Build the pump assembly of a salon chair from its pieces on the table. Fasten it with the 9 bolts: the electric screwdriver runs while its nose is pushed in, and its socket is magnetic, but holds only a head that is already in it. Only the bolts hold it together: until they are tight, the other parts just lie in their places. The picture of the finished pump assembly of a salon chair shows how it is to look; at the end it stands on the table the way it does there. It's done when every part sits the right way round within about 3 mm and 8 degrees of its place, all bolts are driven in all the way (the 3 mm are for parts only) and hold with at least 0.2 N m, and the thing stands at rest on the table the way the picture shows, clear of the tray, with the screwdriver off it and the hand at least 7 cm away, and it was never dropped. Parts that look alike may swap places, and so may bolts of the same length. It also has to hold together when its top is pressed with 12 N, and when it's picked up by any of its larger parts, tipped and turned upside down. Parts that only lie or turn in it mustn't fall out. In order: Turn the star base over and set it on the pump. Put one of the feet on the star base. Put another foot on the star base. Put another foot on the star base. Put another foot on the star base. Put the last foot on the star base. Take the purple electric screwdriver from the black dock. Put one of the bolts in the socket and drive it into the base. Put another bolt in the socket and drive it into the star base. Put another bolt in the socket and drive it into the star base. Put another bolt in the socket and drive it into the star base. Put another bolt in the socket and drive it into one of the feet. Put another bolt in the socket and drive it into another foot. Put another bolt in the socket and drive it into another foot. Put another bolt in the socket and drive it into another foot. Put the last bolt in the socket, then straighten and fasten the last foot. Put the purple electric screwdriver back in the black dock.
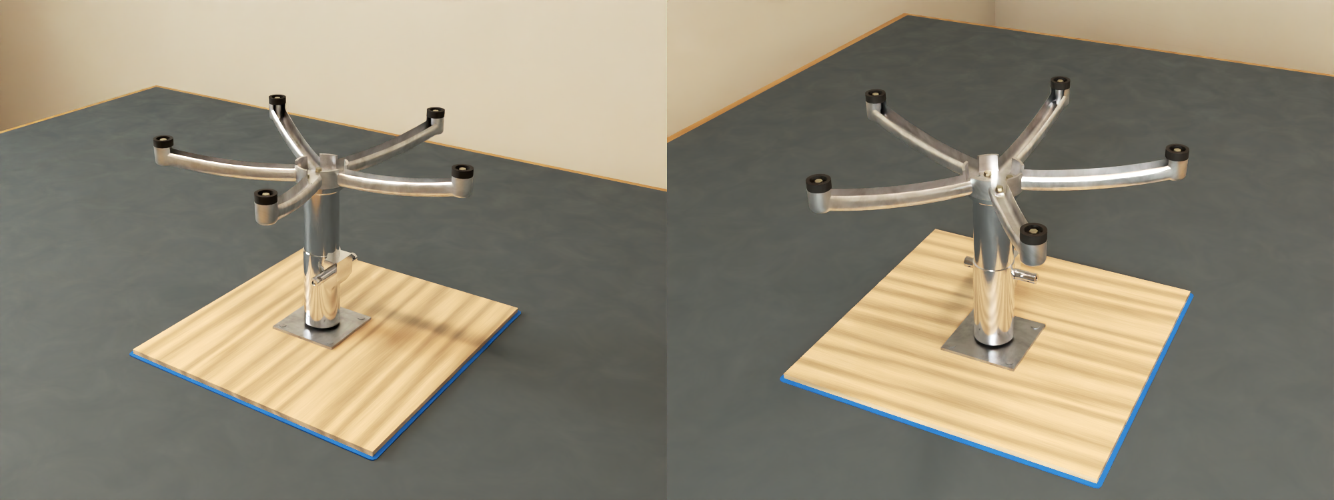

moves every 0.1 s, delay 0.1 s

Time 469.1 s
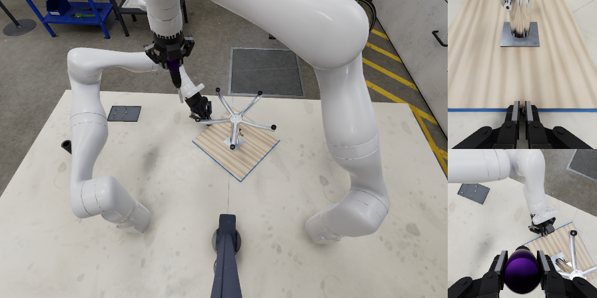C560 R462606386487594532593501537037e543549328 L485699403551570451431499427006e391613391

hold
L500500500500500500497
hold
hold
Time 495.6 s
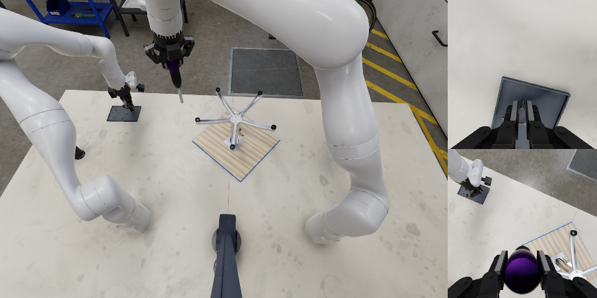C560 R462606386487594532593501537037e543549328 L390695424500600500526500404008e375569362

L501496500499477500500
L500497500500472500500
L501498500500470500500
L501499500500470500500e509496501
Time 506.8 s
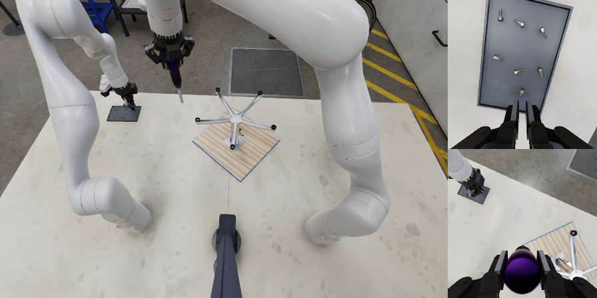C560 R462606386487594532593501537037e543549328 L393695423500600500483500599008e411561369

L499507498500511500500
L499508498500511500500
L500508498500509500500
L499506499500505501500
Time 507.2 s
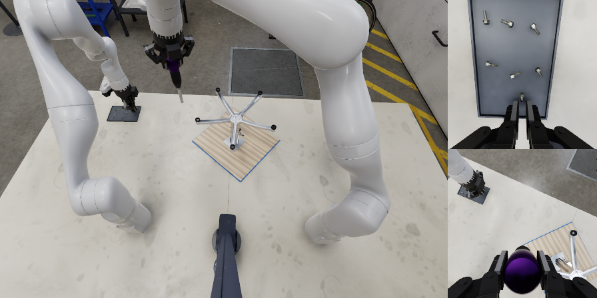C560 R462606386486594532593501537037e543549328 L392698422500600500499500600008e408562370

L500505500500502500500
hold
L499502500
hold
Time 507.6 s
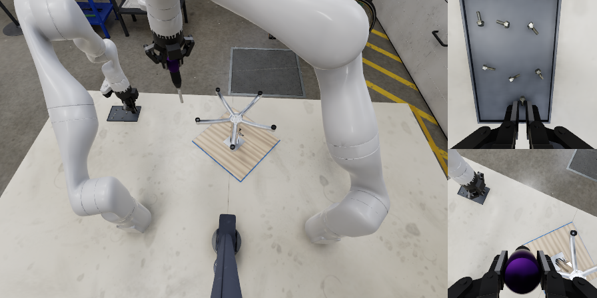C560 R462606386486594532593501537037e543549328 L392699422500600500502500600008e408563370

L500502500500500500495
hold
hold
L500499499
hold
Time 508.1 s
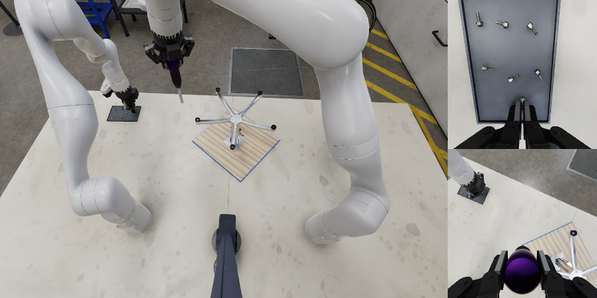C560 R462606386487594532593501537037e543549328 L392699422500600500502500600002e408563371

L500502500
hold
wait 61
R500498500 L501499500
R500497500 L502496499500502499500
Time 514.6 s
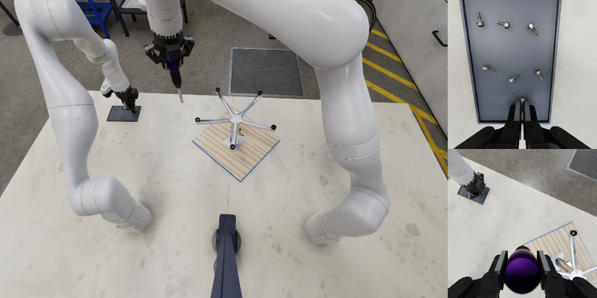C560 R462606386487594532593501537037e543549328 L392699422500600500502500600002e408563370

R500497500 L505491498500507497500
L507487496500512495500
R500500500 L511485493499518493500
R500501500 L515486491500523491500e473495487
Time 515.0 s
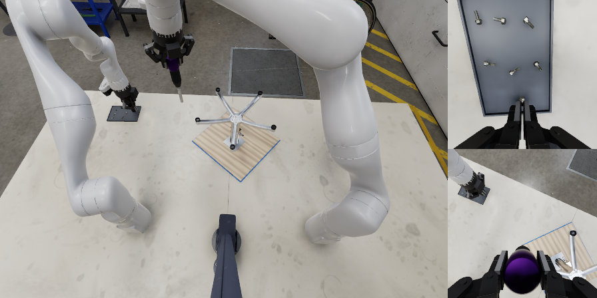C560 R462605386486594532593501537037e542549328 L394696421504600500512500599002e405561368

L516486492501525489500
L516488491501525489500
L516489492502525488500
L516489491503525488500
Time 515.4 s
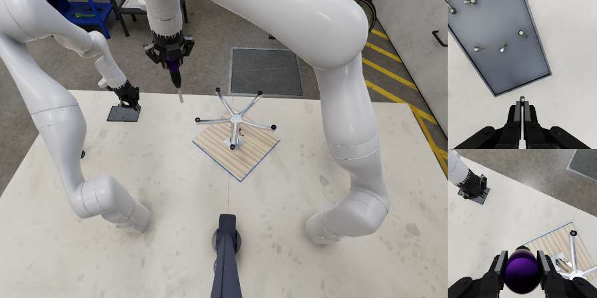C560 R462606386486594532593501537037e543549328 L400690417517598497546495589002e394559363

L514489491504524488500
L516489491506525487500e471506490
L515489491506525487500
L516489491507524487500
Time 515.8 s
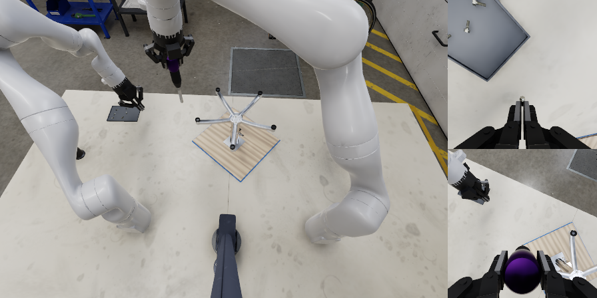C560 R462606386486594532593501537037e543549328 L407685413532594493573480565002e384560359

L517488491508524486500
L516489490509524486500
L517487491510523486500
L518487490512523485500
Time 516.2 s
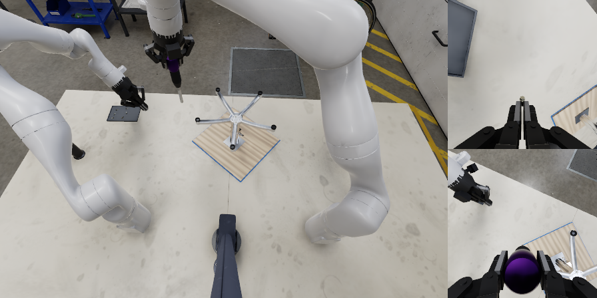C560 R462606386486594532593501537037e543549328 L413680409547588489585459532002e373563356

L517488490513523485500
L517487490513522484500e471518492
L518486490514522484500
L516487490516521484500
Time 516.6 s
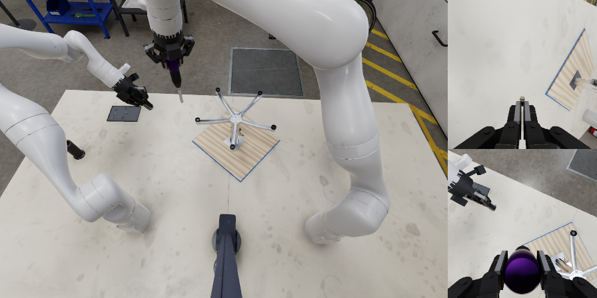C560 R462606386486594532593501537037e543549328 L421675406561578486578438493002e363569352

L518487490517521483500
L517487489518520483500
L519486490519519483500
L519486490519518483500
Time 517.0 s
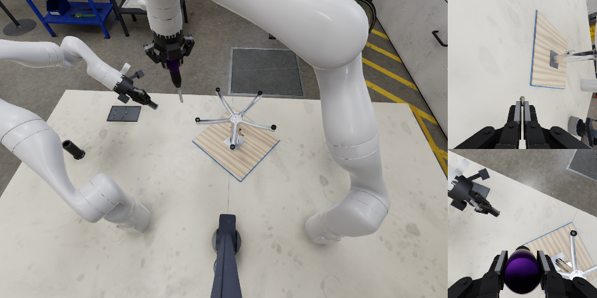C560 R462606386486594532593501537037e543549328 L428669401573566483553429455002e352577349

L519487489520517483500
L518487490521515483500
L519487491521514483500e477537495
L520487490522514483500
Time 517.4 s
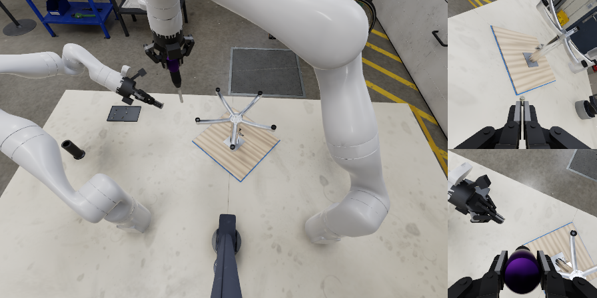C560 R462606386486594532593501537037e543549328 L436663397584551481521438424002e342589347

L521486489523513482500
L522487488523511482500
L523488489523510482500
L523489490521508484500
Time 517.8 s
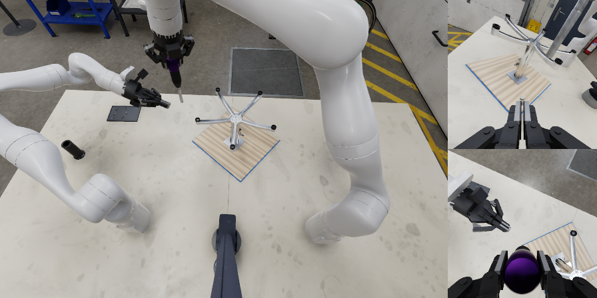C560 R462606386486594532593501537037e543549328 L446658393591535478491466406002e334605345

L522491490518506487500
L518494492513504490500
L512497495508502494500
L507498498504501497500
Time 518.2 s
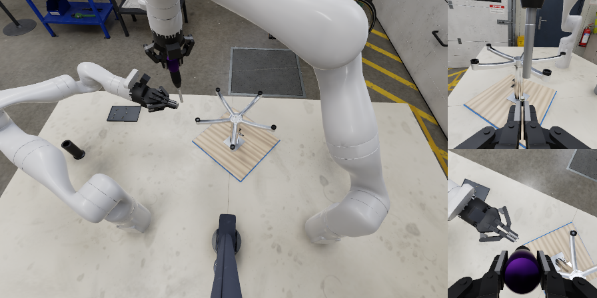C560 R462606386486594532593501537037e543549328 L455654389595522477477495403002e331620346

hold
hold
hold
hold
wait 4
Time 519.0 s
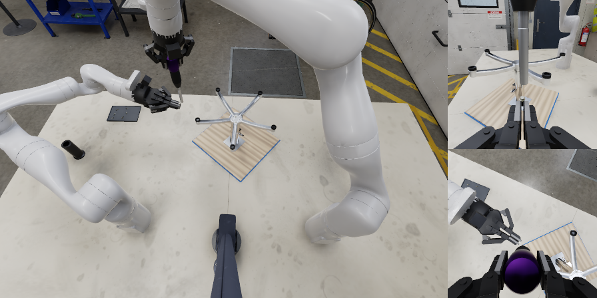C560 R462606386487594532593501537037e543549328 L457653388595521477476499403002e331622346

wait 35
L502500499
L503499499
L505497498
L506496498
L506496497
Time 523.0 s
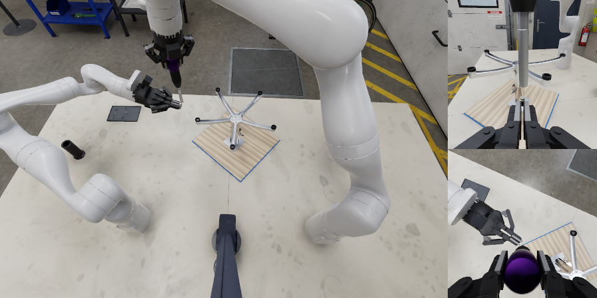C560 R462606386487594532593501537037e543549328 L458653388595521477476499403002e331621347

L504496498
L502496499
L501496500
L500495500
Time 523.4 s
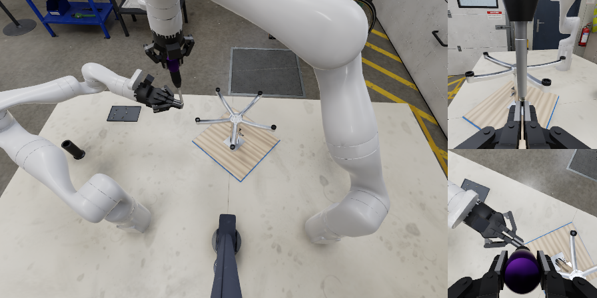C560 R462606386487594532593501537037e543549328 L460651387595521477476499403002e332620347

L499495500
L499497501
hold
L499499500
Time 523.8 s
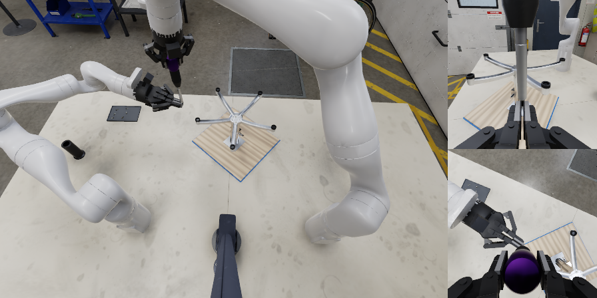C560 R462605386486594533593501537037e543549328 L459650387595521477476499403002e332619347

L500499498
hold
L502499499
L502499501
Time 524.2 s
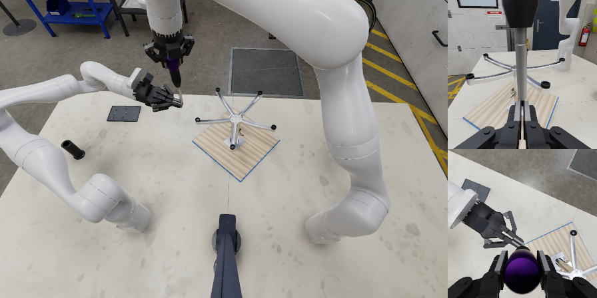C560 R462605386486594532593501537037e543549328 L459650387595521477476499403002e332619347

R500501500501500500500
L499499503
R499501500 L498498502
L498498500
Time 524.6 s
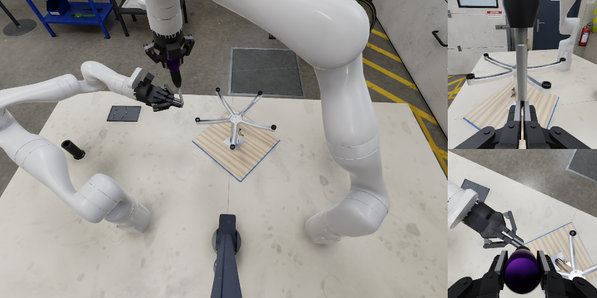C560 R462605386487593533593500537037e543549328 L460650387595521477476499403002e332619347

L498498498
L499499497
L501499497
hold
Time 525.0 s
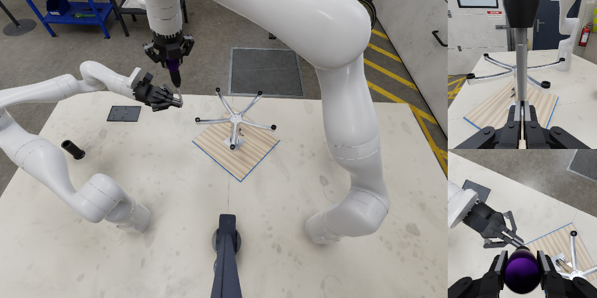C560 R462605386486593533593501537037e543549328 L459649387595521477477499403002e332619347

hold
L500499499
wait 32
L500498500
L501497501
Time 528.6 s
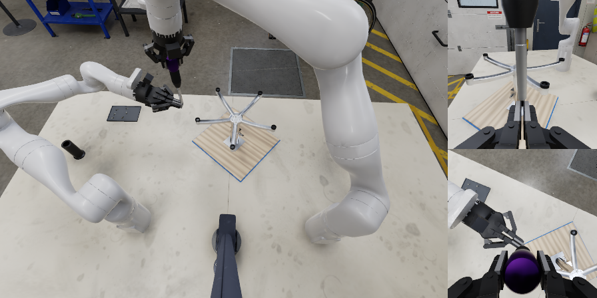C560 R462605386486594532593501537037e543549328 L459650386595521477477499403002e332619346

L502496502
L501495501
L500495501499500499500
L500495501499500498500
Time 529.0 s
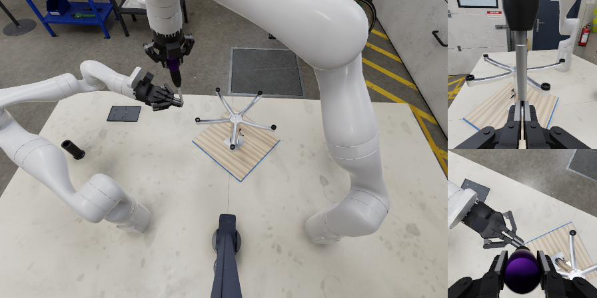C560 R462605386487594533593501537037e542549328 L460649387595521477476499403002e332618347

L501496500499500495500
L502497499498500491500
L502499499498500489500
L502499499498500488500
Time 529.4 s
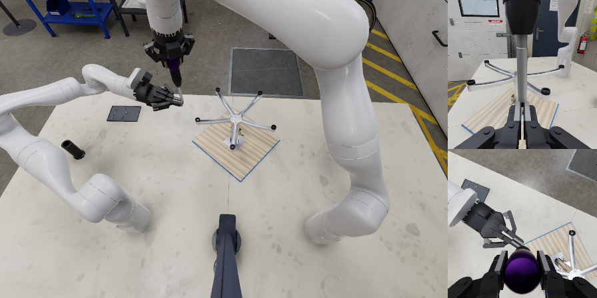C560 R463605386487594533593500537036e543549328 L460648387596513476476499403002e331623347

L502499499498500489500
L502499499498500493500
hold
L501501500
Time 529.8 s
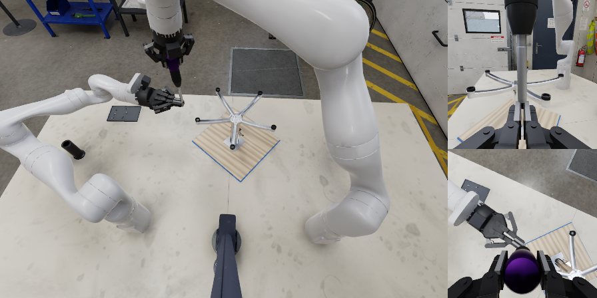C560 R462605386487593533593500537036e543549328 L461648387597500476476499403002e331636347

L500502500500500499500
hold
L500500500
hold
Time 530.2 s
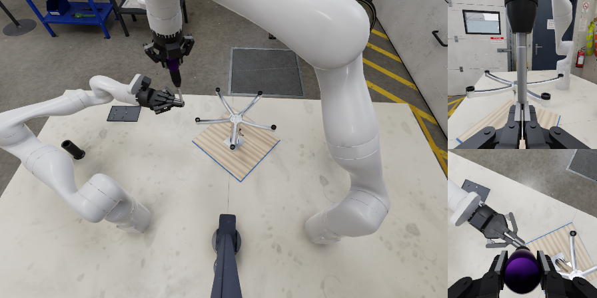C560 R462605386486593533593501537036e543549328 L461649386597500476476499403001e331638347

hold
hold
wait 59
L500499500500500500509
hold
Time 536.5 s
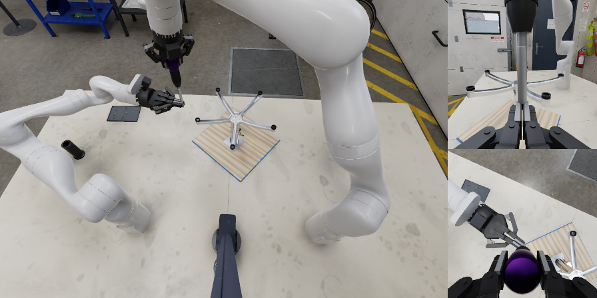C560 R462605386486593533593501537036e543549328 L461649386597500476476499403001e331638347

hold
hold
hold
hold
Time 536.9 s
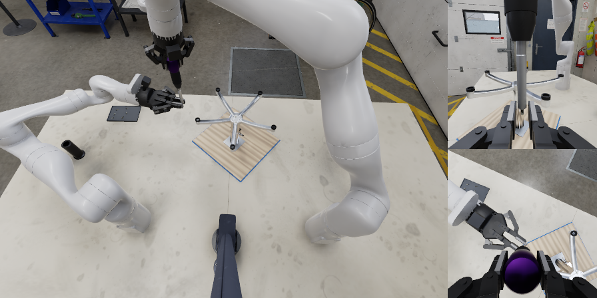C560 R462606386487593533593500537036e543549328 L461649386597500476476499403015e331637347

hold
L498502501
L494504502
R501497500 L486507505503500503500
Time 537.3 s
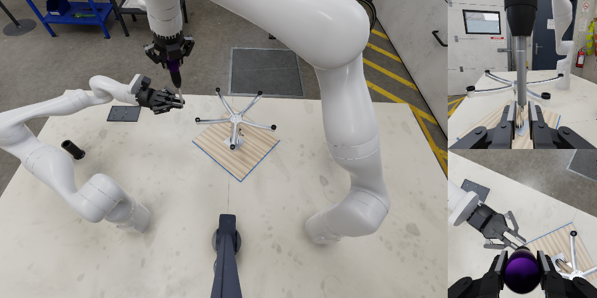C560 R462606386486593533593501537036e543549328 L460649387597500476476499403015e331638347

R502495500 L479511507506500507500
R507494499 L470515511511501511500
R513495497 L463521515514502515503
R523497496 L458523519517504520503
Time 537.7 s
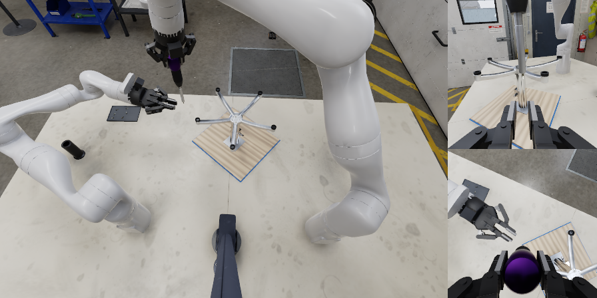C560 R464605386486593533593500537036e544548328 L450655391596514477475508403015e330632345

R531500493 L457524521519505523503
R539503492 L457523522520507523494
R542505491499501500500 L456523521520508524493
R545506491499503500500 L456523521519509524500
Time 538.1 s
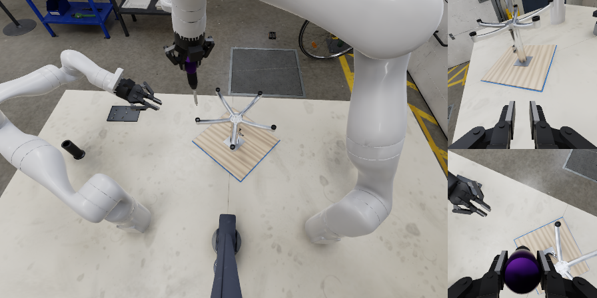C560 R478606383486593533593501537036e557540323 L431665400585549479463525410014e331616345

R545506490499504499500 L455523522518510524500
R544508490500506499500 L455524521516512525500
R543510492500508499500 L455523521515512525500e515473509
R538512493500508500500 L455524521514513525500
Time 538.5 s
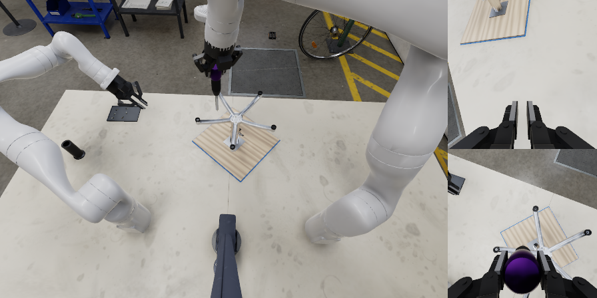C560 R497609379489593534596501529036e572533312 L412674409560579484441530425011e336602347

R531511495500507500500 L455524522513514525503
R521509496500506500500 L456524522512515525500
R513506498500505499500 L456525521511514525500
R506503498 L462525519509512522500e513491511
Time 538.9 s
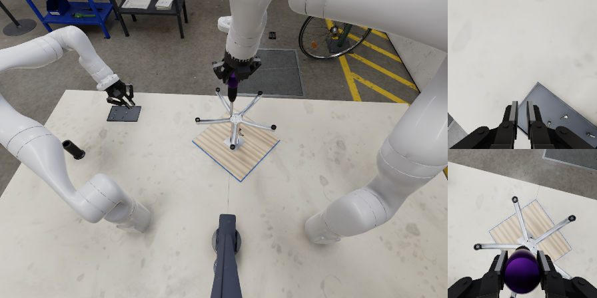C560 R509614377492593536598501520036e579530303 L393685418527596492419518445014e342594351

L469523516507511519495
R500499500 L479518511504508514500
L488512507503505509500
L495506503
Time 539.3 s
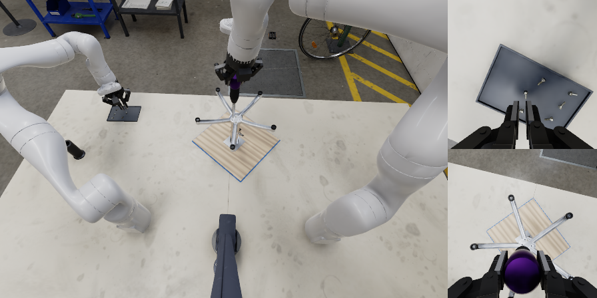C560 R510615376493593536598500519036e579530303 L382693424503600498410502457008e347592355

L498502501501501502500
hold
hold
hold
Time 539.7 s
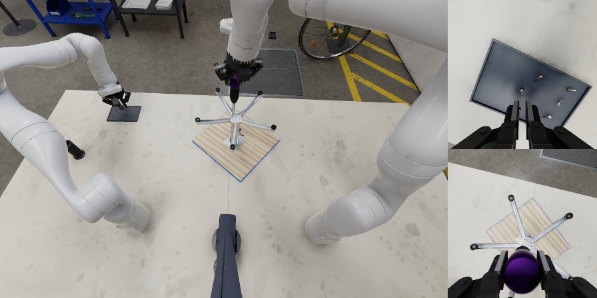C560 R510615377493593535598500519036e579530303 L381694425500600500409500459008e348592356

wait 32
R500500500
R500501500
R499503500
R499505500
R499506500
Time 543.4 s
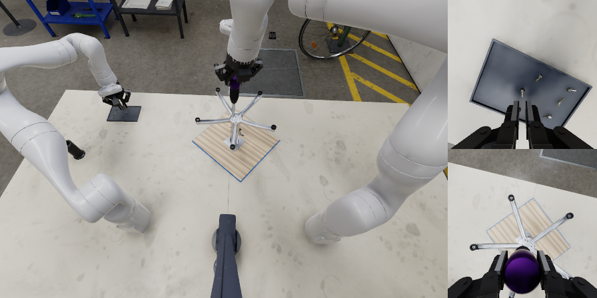C560 R510615377493593536598500519036e579530303 L381694425500600500409500459008e348591356

R500505500
R500503500
R499502500
R499501501
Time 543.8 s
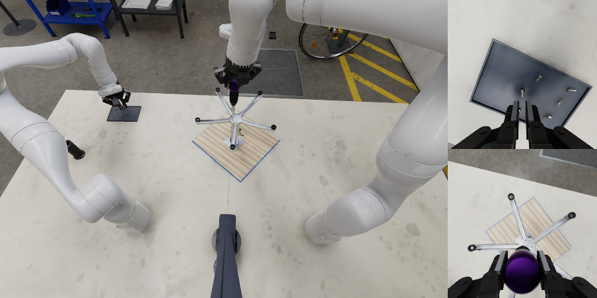C560 R509618377493593536598500519036e578530304 L381694425500600500409500459008e348591356

R500501500
R500501500
hold
R500500500
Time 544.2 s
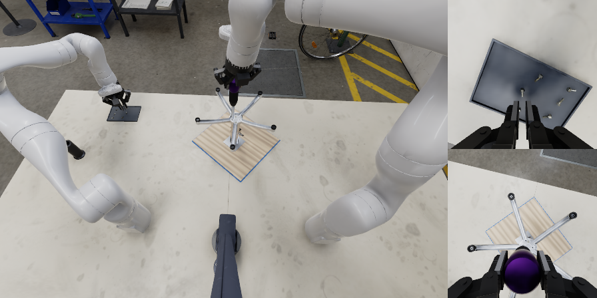C560 R509619377493593535598500519036e578530304 L381694425500600500409500459008e348591356

hold
R501501500
hold
R500501500
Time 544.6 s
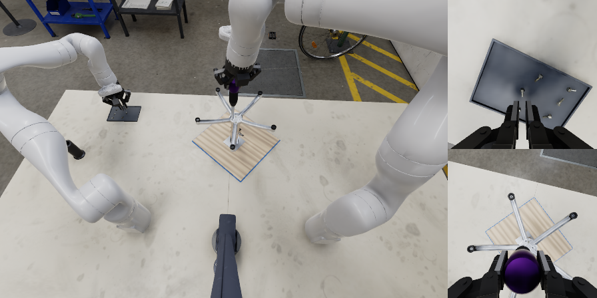C560 R509619377493593536598500519036e578530304 L381694425500600500409500459008e348591356

R500501500
hold
hold
hold
